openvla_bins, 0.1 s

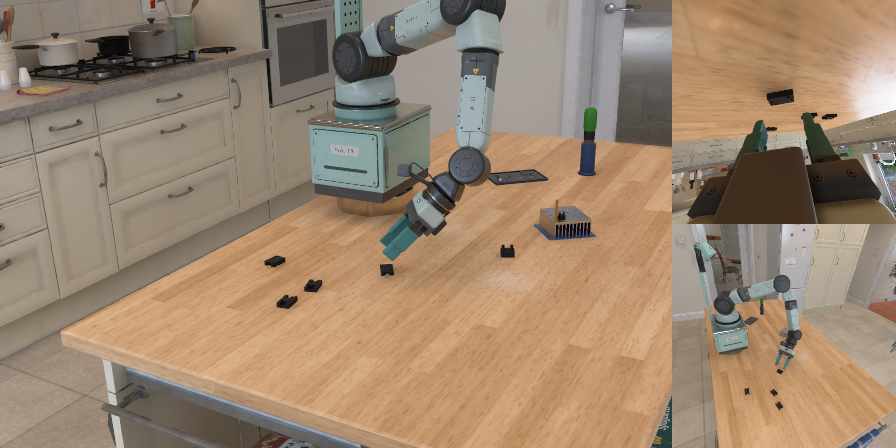R 108 45 1586, -68 70 24, 1 33 -94, 52. Camera 642, -4 -94 -34

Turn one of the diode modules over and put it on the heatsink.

128 130 129 128 128 128 142
